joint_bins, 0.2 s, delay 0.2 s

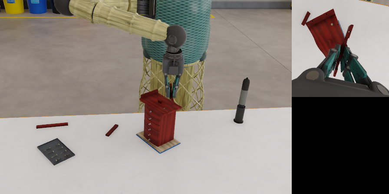R joints 104 34 76 109 -81 -80 -109, 683 -37 255, 0 0 -100, -4 100 0, 13. Torso joints 668. Base. Camera 1823 -93 854, -87 -4 -49, -6 100 3

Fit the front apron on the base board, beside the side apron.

128 133 128 128 128 127 93 0 128 128 128 128
